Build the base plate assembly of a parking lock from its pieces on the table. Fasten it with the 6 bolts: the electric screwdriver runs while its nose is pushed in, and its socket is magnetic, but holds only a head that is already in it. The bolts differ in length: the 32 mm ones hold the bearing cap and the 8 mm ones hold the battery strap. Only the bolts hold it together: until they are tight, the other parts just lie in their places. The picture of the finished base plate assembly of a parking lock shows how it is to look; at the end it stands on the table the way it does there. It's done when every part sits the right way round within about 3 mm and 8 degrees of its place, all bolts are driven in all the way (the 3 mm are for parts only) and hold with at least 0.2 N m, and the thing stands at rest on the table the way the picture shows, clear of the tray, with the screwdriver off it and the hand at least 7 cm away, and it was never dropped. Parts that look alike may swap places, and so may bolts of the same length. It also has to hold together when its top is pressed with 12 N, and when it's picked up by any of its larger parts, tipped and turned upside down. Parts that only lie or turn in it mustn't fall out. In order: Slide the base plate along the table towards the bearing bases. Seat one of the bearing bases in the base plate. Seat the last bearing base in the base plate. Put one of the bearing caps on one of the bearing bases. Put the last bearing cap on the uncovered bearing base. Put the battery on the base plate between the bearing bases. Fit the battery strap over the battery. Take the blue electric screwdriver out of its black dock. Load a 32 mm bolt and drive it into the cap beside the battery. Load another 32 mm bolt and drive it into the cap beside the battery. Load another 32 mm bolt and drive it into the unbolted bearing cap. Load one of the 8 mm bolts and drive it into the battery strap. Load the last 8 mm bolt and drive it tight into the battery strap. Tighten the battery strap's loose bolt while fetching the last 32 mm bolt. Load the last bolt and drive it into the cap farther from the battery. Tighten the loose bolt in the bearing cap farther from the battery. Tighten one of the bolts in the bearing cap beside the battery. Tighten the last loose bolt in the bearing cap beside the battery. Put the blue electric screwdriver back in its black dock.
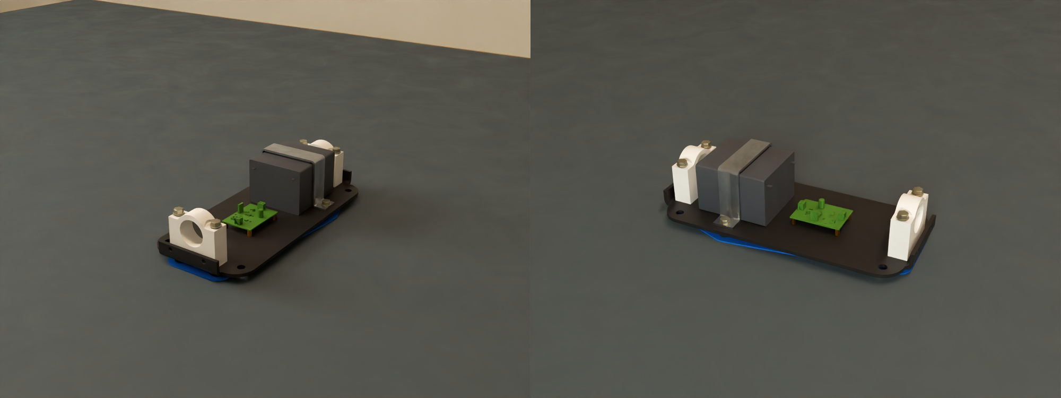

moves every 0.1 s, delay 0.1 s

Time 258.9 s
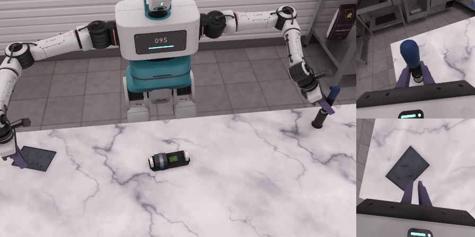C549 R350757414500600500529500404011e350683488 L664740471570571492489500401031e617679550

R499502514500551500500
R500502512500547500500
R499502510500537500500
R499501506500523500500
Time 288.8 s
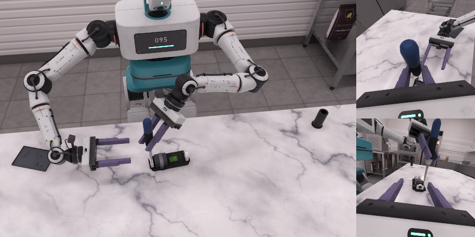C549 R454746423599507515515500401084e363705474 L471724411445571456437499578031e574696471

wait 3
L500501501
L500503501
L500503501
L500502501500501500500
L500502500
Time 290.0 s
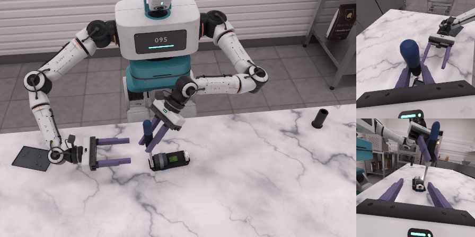C549 R454746423599507515515500401084e363705474 L470726411445571456438499578031e574698471

hold
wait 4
L501499499
hold
L501499499
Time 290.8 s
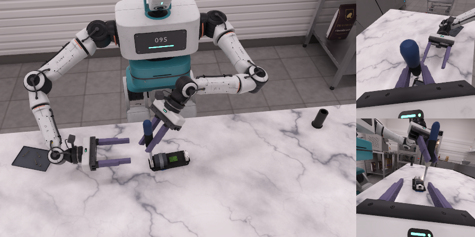C549 R454746423599507515515500401084e363705474 L471727411445571456437499578031e574698471

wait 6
L500499501
hold
hold
hold
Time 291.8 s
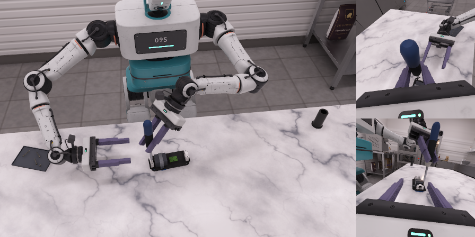C549 R454746423599507515515500401084e363705474 L471726411445571456437499578031e574698471

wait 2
L500501500
L500503500
L500504500
L500504500
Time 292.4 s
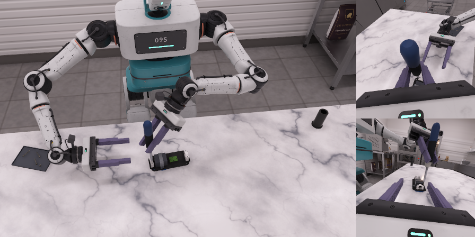C549 R454746423599507515515500401084e363705474 L471727411445571456438499578031e574698472

L500504500
L500504500
L500504500
L500504501
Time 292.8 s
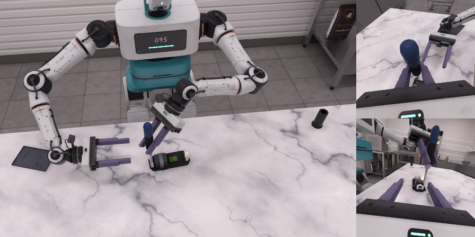C549 R454746423599507515515500401084e363705474 L471730411445571456438499578031e574699472

L500504501e502499500
L500503500
L500501500
hold
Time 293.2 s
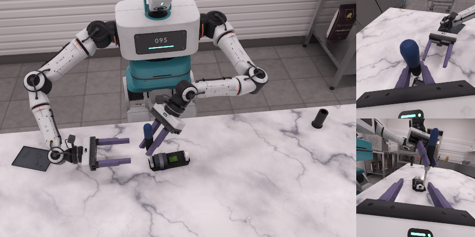C549 R454746423599507515515500401084e363706474 L471731411445571456438499578031e574699472

hold
hold
hold
hold
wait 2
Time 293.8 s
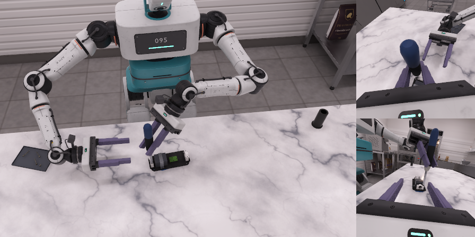C549 R454746423599507515515500401084e363706474 L471731411445571456438499578031e574699472

hold
R497500501501500501460 L500502500
R492501501502500503460 L500505500
R482502501504501508460 L500506500
R470503502507502515460
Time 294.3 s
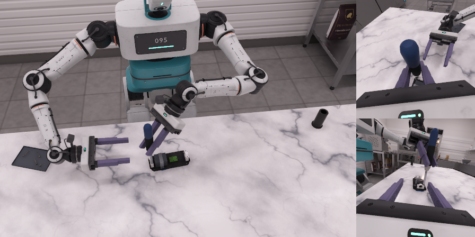C549 R452746423598509515515502401083e362705475 L471732411445571456438499578031e574699472

R459504502509503520460
R452504502510504523466
R448504503511505525500
R447504504511506525500 L499504500
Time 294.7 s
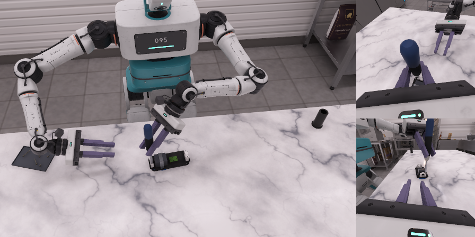C549 R433747424592538513505520402012e353692484 L471732411445571456438499578031e574700472

R448505504511508525500 L499504499
R449505504510509525500
R449505504509510525500 L500504498
R448505504508511524500
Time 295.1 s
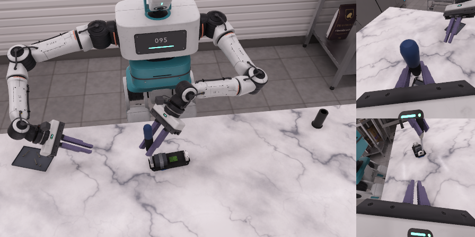C549 R412749426575565511486532406010e349686490 L470732411445571456438499578031e574700472

R448505505507512524500 L501504499
R448505505506513524500 L500504500
R448505505504513524500
R448505504503514524500
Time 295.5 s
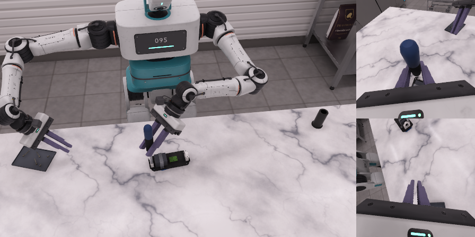C549 R389751428549587507457531415010e346682497 L471732411445571456438499578031e574700472

R449506503502515524500 L500503500
R450506502501515523500 L500499500
R456507502500513520500 L500498500
R466509502499510515500
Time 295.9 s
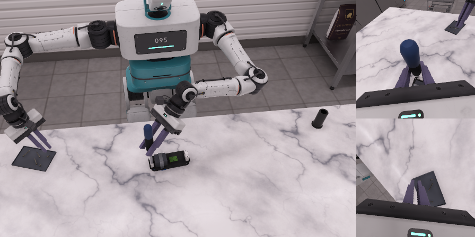C549 R367753430516599502431513429010e345681502 L471732411445571456438499578031e574700472

R478510502499506510500
R489508502500502505500
R497505500500501502500
hold
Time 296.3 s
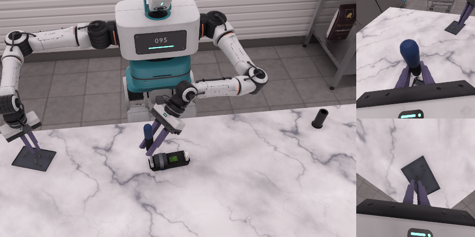C549 R356757431501600500423501437010e345681504 L471732411445571456437499578031e574700472

hold
hold
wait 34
R500501500500500500503
R500503500 L500504499
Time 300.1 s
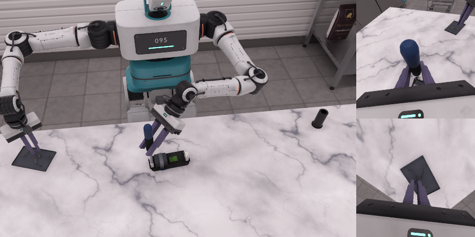C549 R356758431500600500422500437010e345681504 L471732411445571456438499578031e574700472

R500505500 L500507499
R501509499
R502512498500499500495 L500505500
R501512498
